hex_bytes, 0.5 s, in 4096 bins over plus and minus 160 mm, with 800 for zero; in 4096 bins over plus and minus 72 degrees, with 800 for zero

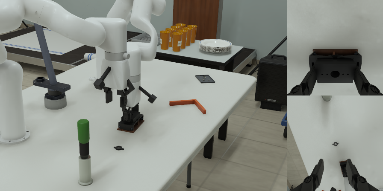R -87 575 1394, 0 100 0, -84 0 55, 54. L -39 732 1612, 0 100 0, -36 0 -93, 79. Camera 786, 1 37 93, 100 -2 0

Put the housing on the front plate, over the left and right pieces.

8008008008008008006358217FE814800800801377
